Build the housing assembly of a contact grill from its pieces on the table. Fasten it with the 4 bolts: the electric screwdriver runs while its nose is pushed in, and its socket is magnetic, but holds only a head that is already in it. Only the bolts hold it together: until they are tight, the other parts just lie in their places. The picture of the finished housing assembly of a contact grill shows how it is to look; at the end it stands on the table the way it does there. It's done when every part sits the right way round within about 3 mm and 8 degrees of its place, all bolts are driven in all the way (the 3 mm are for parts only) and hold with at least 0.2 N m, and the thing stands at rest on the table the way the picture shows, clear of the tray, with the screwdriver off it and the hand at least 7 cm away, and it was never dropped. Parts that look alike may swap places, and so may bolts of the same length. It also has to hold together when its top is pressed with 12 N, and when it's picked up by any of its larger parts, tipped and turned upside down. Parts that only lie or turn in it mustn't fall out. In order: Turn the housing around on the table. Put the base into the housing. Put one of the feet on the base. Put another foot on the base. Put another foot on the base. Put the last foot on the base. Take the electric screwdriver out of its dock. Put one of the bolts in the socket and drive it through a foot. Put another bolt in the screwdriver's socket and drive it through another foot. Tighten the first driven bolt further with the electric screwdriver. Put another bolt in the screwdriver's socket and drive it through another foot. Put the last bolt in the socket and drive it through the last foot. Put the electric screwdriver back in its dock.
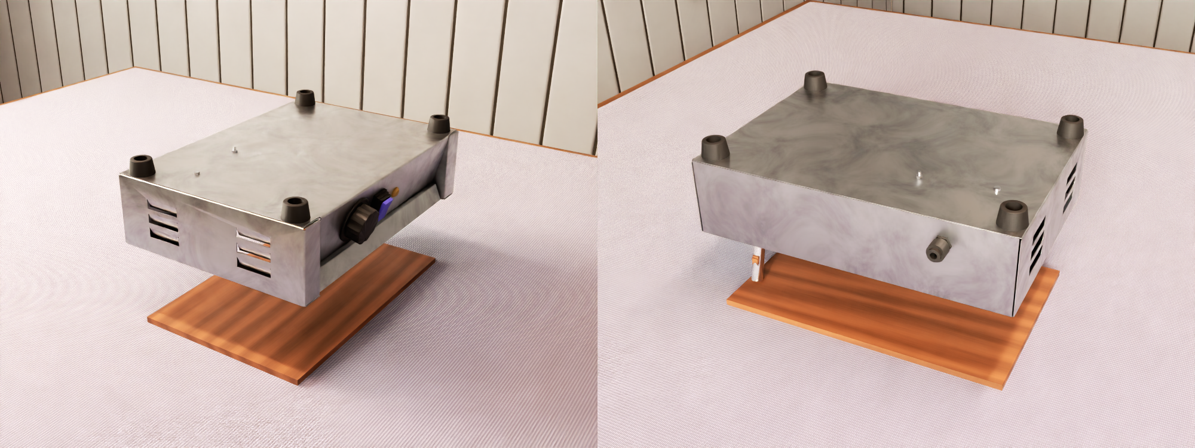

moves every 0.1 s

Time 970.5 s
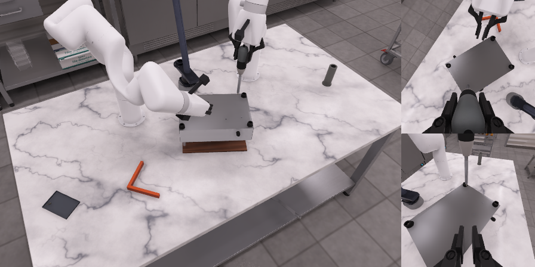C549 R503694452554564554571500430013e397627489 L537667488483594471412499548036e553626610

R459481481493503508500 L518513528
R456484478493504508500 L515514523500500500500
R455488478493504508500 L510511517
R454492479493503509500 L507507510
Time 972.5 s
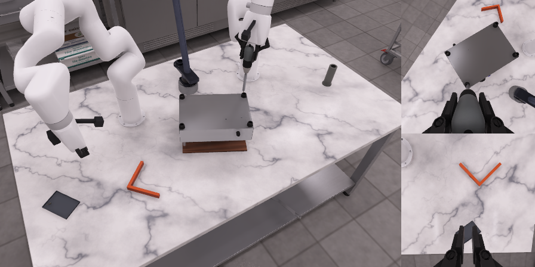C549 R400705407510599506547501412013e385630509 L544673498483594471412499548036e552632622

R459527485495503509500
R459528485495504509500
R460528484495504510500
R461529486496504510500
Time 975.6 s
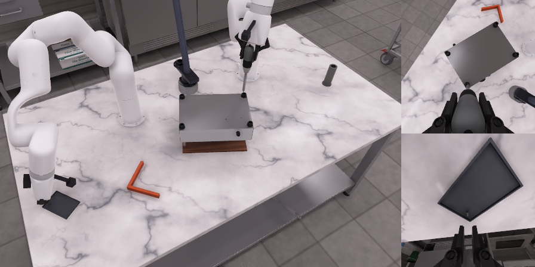C549 R356751389467594489530500405013e378637483 L544673498483594471412499548036e552632622

hold
hold
hold
hold
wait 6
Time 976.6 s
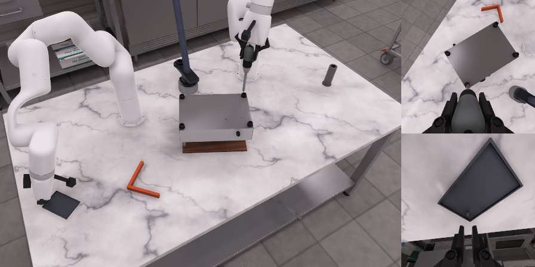C549 R356751389467594489530500405013e378637483 L544673498483594471412499548036e552632622

hold
hold
hold
hold
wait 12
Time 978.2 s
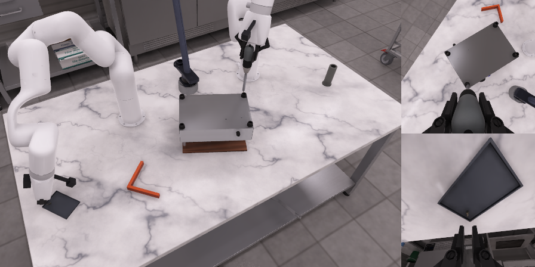C549 R356751389467594489530500405013e378637483 L544673498483594471412499548036e552632622

hold
hold
hold
hold
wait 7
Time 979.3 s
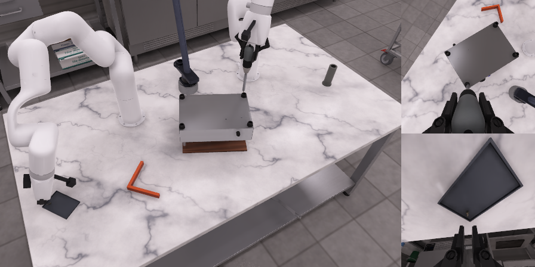C549 R356751389467594489530500405013e378637483 L544673498483594471412499548036e552632622

hold
hold
hold
hold
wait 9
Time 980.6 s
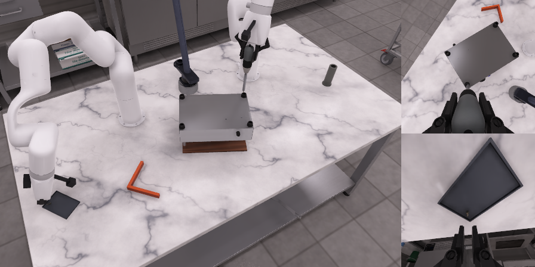C549 R356751389467594489530500405013e378637483 L544673498483594471412499548036e552632622

hold
hold
hold
hold
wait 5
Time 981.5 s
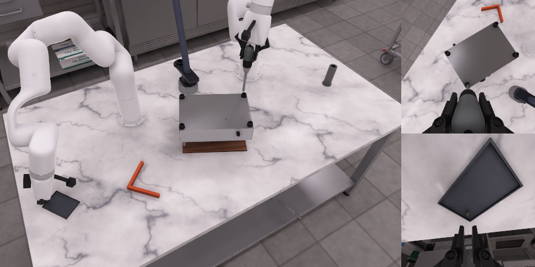C549 R356751389467594489530500405013e378637483 L544673498483594471412499548036e552632622

L501501500
L502502500
L503503500
L503502500
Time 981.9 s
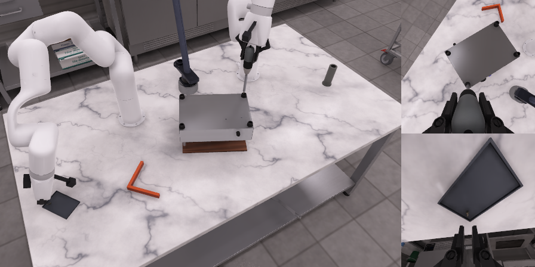C549 R356751389467594489530500405013e378637483 L545674498483594471412499548036e552632622

L502503501
L501503501
L501502501
L500502501
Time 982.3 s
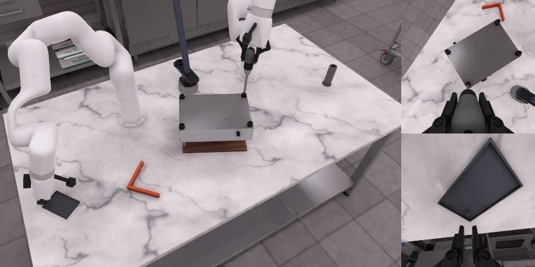C549 R356751389467594489530500405013e378637483 L545676498483594471412499548036e552632622

L500501500
L500502500
L500501500
L500501500
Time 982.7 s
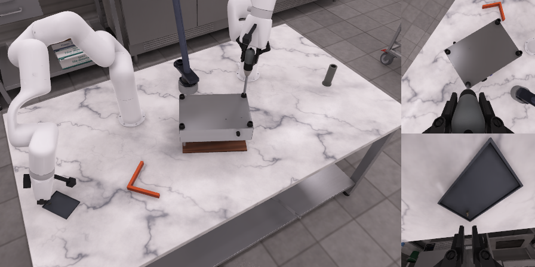C549 R356751389467594489530500405013e378637483 L545677498483594471412499548036e552632623

L500501500
L500499500
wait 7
L500500499
L499500499
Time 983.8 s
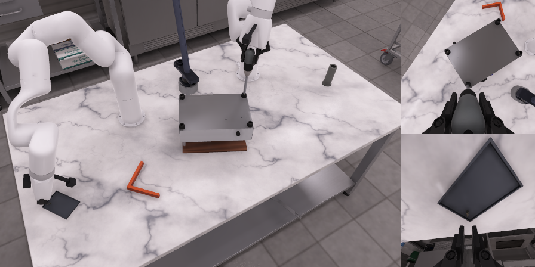C549 R356751389467594489530500405013e378637483 L545677498483594471412499548036e552632622

hold
L499501500
hold
L501500500
